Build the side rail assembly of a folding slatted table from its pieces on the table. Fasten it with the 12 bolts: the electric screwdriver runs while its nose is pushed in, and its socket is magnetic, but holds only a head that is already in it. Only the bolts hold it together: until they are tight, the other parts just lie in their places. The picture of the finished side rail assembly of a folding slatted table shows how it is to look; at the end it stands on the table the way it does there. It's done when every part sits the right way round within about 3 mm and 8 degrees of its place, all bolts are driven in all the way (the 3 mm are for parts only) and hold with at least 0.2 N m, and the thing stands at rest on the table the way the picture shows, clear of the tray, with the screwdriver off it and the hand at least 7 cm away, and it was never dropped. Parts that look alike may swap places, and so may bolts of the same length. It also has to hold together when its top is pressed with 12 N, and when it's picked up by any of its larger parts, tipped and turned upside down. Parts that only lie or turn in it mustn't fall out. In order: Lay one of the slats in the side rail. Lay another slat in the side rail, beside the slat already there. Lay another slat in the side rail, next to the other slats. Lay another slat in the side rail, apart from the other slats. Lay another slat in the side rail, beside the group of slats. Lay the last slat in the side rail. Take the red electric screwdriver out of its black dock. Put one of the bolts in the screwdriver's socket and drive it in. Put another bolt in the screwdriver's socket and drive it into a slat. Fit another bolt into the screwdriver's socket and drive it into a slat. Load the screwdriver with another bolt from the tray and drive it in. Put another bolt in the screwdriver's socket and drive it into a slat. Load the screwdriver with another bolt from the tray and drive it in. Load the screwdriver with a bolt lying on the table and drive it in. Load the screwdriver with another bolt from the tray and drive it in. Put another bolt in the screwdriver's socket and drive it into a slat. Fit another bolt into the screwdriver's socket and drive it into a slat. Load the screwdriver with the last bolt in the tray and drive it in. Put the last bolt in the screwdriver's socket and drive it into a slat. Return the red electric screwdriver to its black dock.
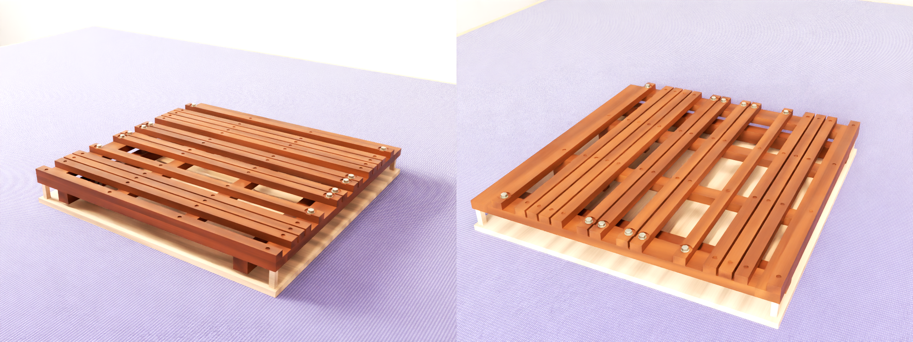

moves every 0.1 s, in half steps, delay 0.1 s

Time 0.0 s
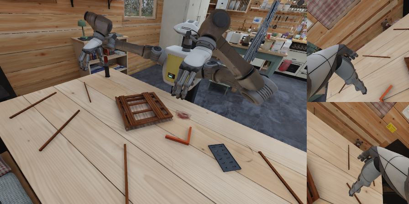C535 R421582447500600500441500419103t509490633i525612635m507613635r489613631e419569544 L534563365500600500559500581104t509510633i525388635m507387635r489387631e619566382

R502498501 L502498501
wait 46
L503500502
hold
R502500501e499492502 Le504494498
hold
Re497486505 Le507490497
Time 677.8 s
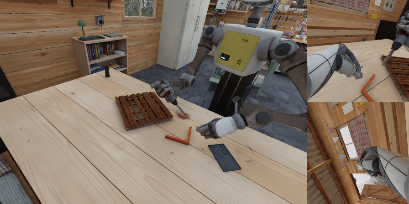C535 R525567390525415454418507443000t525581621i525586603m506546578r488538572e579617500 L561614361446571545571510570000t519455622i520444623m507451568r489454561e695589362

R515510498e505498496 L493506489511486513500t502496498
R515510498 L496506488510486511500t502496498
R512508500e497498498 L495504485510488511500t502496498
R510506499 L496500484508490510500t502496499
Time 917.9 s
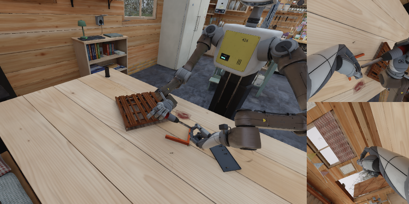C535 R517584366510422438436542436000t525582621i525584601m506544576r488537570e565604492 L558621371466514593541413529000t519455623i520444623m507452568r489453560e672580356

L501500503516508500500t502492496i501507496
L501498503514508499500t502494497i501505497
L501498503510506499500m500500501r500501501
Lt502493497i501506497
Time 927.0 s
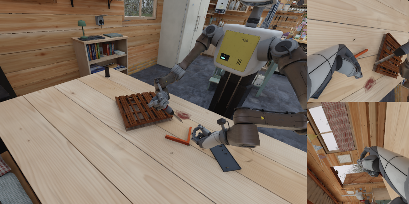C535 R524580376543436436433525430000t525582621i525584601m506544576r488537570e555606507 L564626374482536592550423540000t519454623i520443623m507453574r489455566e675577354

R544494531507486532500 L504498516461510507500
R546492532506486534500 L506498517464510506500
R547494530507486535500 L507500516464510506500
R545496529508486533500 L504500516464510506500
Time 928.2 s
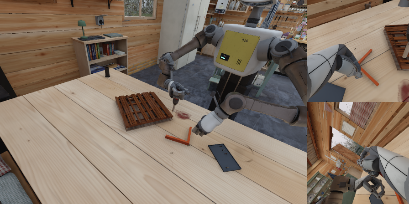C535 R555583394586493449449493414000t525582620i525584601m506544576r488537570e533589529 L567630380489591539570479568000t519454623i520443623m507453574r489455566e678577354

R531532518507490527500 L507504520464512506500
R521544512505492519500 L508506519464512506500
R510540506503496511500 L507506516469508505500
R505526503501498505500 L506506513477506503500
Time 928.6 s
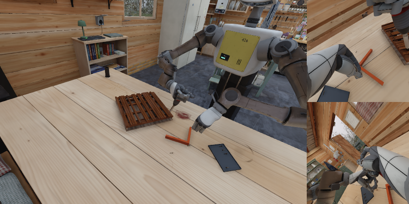C535 R559591397588507454455489411000t525582620i525584601m506544576r488537570e532588530 L568631382488598518576497565000t519454623i520443623m507453574r489455566e677581356

R502514504 L506504510485504502500
R502508504 L504502509490504501500
R501504503501500503500 L502502508495502501500
hold
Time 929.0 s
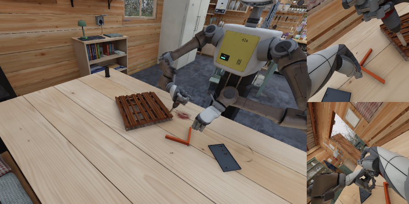C535 R560595397589508454455489411000t525582620i525584601m506544576r488537570e534591530 L569632383487599508578505563000t519454623i520443623m507453574r489455566e676584358

R501500503
L503498502
hold
R502498501501500503500
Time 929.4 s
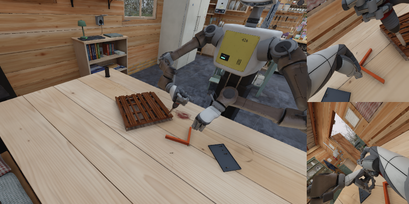C535 R560595397589508454455489411000t525582620i525584601m506544576r488537570e534591530 L569632383487599508577505563000t519454623i520443623m507453574r489455566e677584358

hold
hold
hold
hold
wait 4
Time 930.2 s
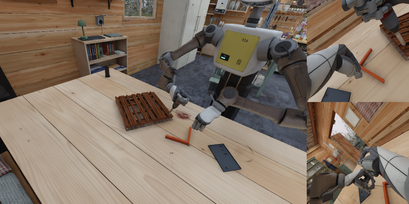C535 R560596397589509454455489411000t525582620i525584601m506544576r488537570e534591530 L569632383487599508577505563000t519454623i520443623m507453574r489455566e677584358

hold
hold
hold
hold
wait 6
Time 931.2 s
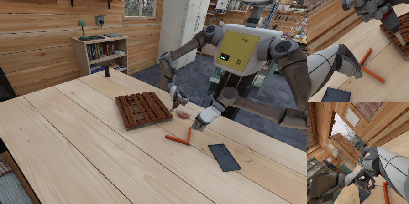C535 R560596397589509454455489411000t525582620i525584601m506544576r488537570e534591530 L569632383487599508577505563000t519454623i520443623m507453574r489455566e677584358

hold
hold
hold
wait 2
R501500503
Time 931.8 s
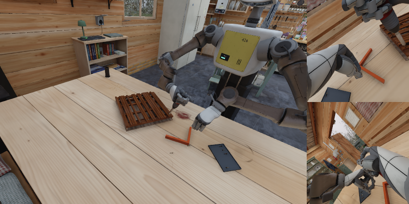C535 R560596397589509454455489411000t525582620i525584601m506544576r488537570e534591530 L569632383487599508577505563000t519454623i520443623m507453574r489455566e677584358

R502502504
R503504502
R502502501
R501502503
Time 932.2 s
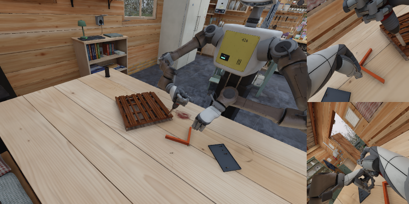C535 R560596397589509454455489411000t525582620i525584601m506544576r488537570e535592530 L569632383487599508577505563000t519454623i520443623m507453574r489455566e677584358

hold
R502500504
R501500503
hold
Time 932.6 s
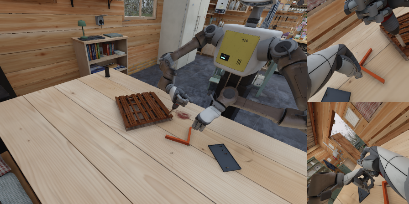C535 R560597397589509454455489411000t525582620i525584601m506544576r488537570e535592530 L569632383487599508577505563000t519454623i520443623m507453574r489455566e677584358

R500498504
R501498505
R500498507e501502498
R498494511496500500500e508512502
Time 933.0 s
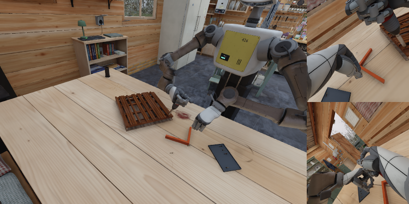C535 R560598398589509454455489411000t525582620i525584601m506544576r488537570e535593530 L569632383487599508577505563000t519454623i520443623m507453574r489455566e677584358

R494488518490500497500
R491482527484500492500
R487478537477500491500
R483480544476500490500e548554513
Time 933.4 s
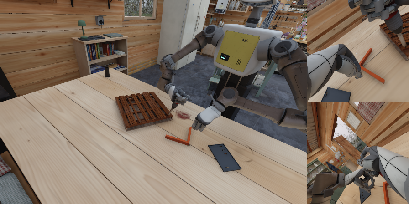C535 R558595402589501454455483413000t525582620i525584600m506544576r488537570e542601534 L569632383487599508577505563000t519454623i520443623m507453574r489455566e677584358

R483482544476500490500
R483486544476498490500
R484488542477498491500
R485492537479500492500
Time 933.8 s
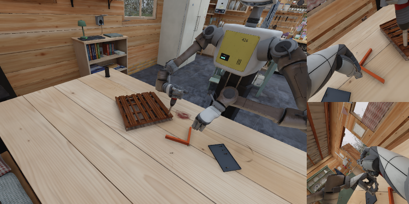C535 R554592411588487455453471417000t525582620i525584600m506544576r488537570e551611536 L569632383487599508577505563000t519454623i520443623m507453574r489455566e677584358

R488496532484500492500m500501496
R494496522489498496500
R497498512494498499500e504504493
hold
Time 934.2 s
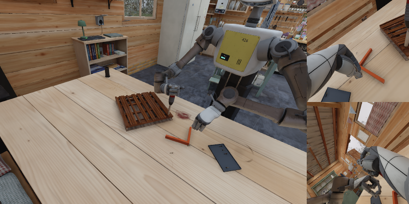C535 R551591416587478457451464420000t525582620i525584600m506544576r488537570e556615536 L569632383487599508577505563000t519454623i520443623m507453574r489455566e677584358

hold
hold
hold
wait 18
R501502503
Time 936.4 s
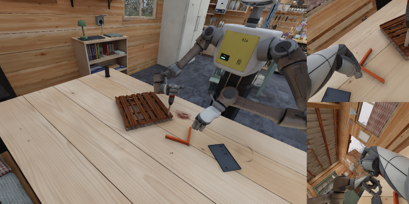C535 R551591416587477457452464420000t525582620i525584600m506544576r488537570e556615536 L569632383487599508577505563000t519454623i520443623m507453574r489455566e677584358

R501506503
R501510503
R502510504
R501510503
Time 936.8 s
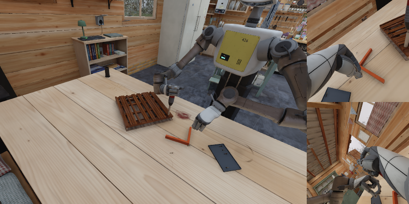C535 R551592417588478457452464420000t525582620i525584600m506544576r488537570e556615536 L569632383487599508577505563000t519454623i520443623m507453574r489455566e677584358

hold
R499506502
Rr499502495
hold
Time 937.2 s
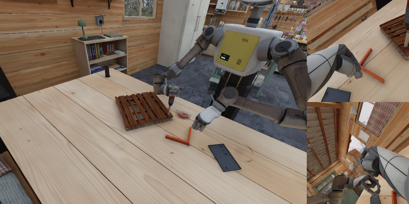C535 R552593416588479457452464420000t525582620i525584600m506544576r488537570e556615536 L569632383487599508577505563000t519454623i520443623m507453574r489455566e677584358

hold
Re537524480
R501508503
R501508503
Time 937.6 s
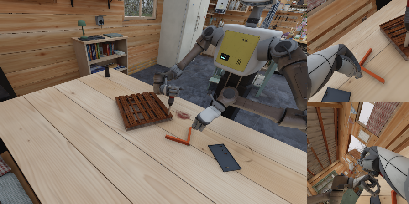C535 R552593417588479457452464420000t525582620i525584600m506544576r488537570e561618534 L569632383487599508577505563000t519454623i520443623m507453574r489455566e676584358

hold
R498506503
hold
R499508502
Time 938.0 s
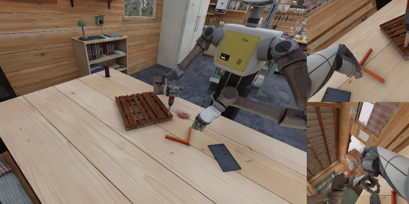C535 R552593417588479457452464420000t525582620i525584600m506544576r488537570e561618534 L569632383487599508577505563000t519454623i520443623m507453574r489455566e676584358

hold
hold
hold
hold
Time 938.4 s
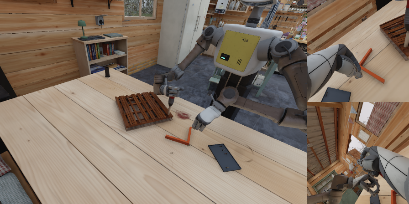C535 R552593416588479457452464420000t525582620i525584600m506544576r488537570e561618534 L569632383487599508577505563000t519454623i520443623m507453574r489455566e676584358

R500506504
hold
hold
hold
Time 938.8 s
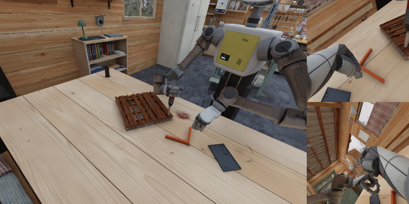C535 R552593417588479457452464420000t525582620i525584600m506544576r488537570e561618534 L569632383487599508577505563000t519454623i520443623m507453574r489455566e676584358

hold
hold
R499506502
R499508502
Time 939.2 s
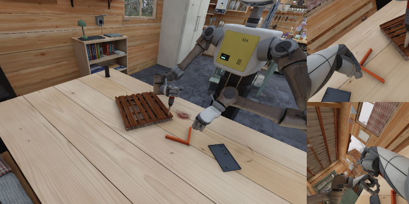C535 R552594416588479457452464420000t525582620i525584600m506544576r488537570e561618534 L569632383487599508577505563000t519454623i520443623m507453574r489455566e676584358

hold
hold
hold
hold
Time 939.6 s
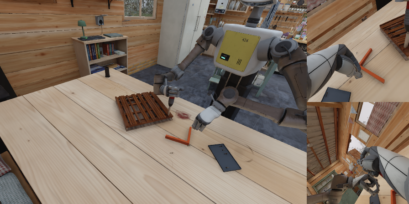C535 R552594416588479457452464420000t525582620i525584600m506544576r488537570e561618534 L569632383487599508577505563000t519454623i520443623m507453574r489455566e676584358

hold
hold
hold
hold
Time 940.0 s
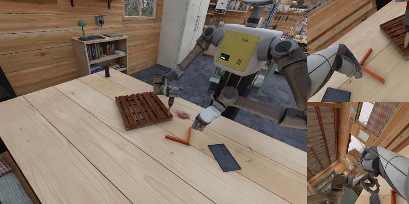C535 R552594416588479457452464420000t525582620i525584600m506544576r488537570e561618534 L569632383487599508577505563000t519454623i520443623m507453574r489455566e676584358

R500506504
hold
hold
R499506502
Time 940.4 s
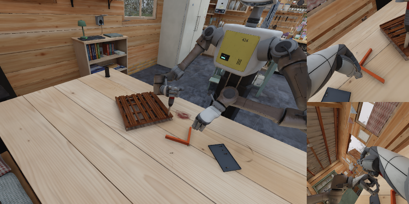C535 R552594417588479457452464420000t525582620i525584600m506544576r488537570e561618534 L569632383487599508577505563000t519454623i520443623m507453574r489455566e676584358

hold
hold
R500508504
hold
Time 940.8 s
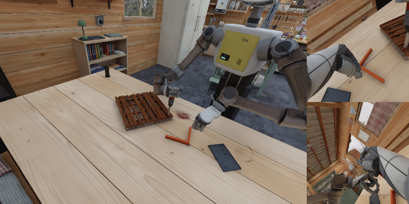C535 R552594416588479457452464420000t525582620i525584600m506544576r488537570e561618534 L569632383487599508577505563000t519454623i520443623m507453574r489455566e676584358

hold
hold
hold
hold
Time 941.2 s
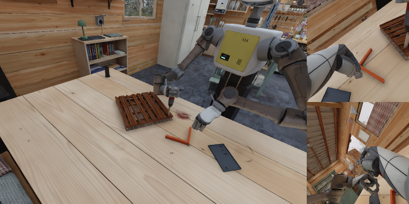C535 R552594417588479457452464420000t525582620i525584600m506544576r488537570e561618534 L569632383487599508577505563000t519454623i520443623m507453574r489455566e676584358

hold
Rm500501496
hold
hold
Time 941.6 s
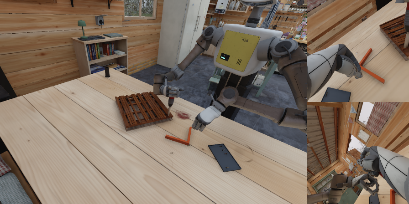C535 R552594417588479457452464420000t525582620i525584600m506544576r488537570e561618534 L569632383487599508577505563000t519454623i520443623m507453574r489455566e676584358

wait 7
L499504495503496499500i500502500m500500501
L496512484507490500500t500500499i500501500m500500502r500501502
L497518475512482500500t499504500i499497500m500499504r500501504
L497520470517474499500t500503500i500498500r500501505
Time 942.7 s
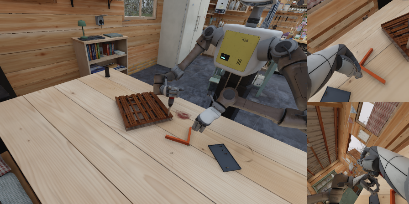C535 R552594417588479457452464420000t525582620i525584600m506544576r488537570e561618534 L569634381486598511574503567000t519454622i519443624m507453576r489456568e677585358

L495518465517472499500t500503500i500497500m500500502r500500503e496506502
L495518465517470499500m500500502
L494520466519470500500t499504500i499497500
L496522467520470498500t499504500i499496500m500500502
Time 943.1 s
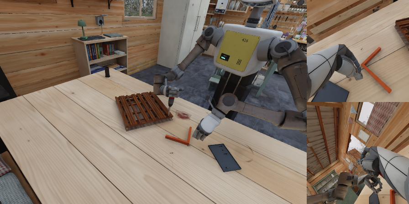C535 R552594417588480457452464420000t525582620i525584600m506544576r488537570e561618534 L568638374484596521558492581000t518458622i519440624m507452579r489456571e677587359

L498524473517470499500
L498528480515472498500
L498526487512480500500
L500520496505490499500
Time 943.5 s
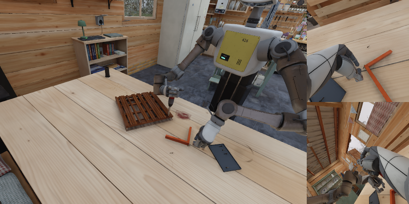C535 R552594417588480457452464420000t525582620i525584600m506544576r488537570e561618534 L567644369480594529542481589001t518461622i519436624m507453580r489456571e676590361

L501514498
L501510503500498500500
L501508503
hold
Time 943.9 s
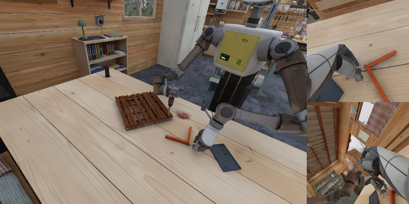C535 R552594417588479457452464420000t525582620i525584600m506544576r488537570e561618534 L567647369479593531538478590001t518462622i519436624m507453581r489456571e676592363

L499502502
hold
hold
hold
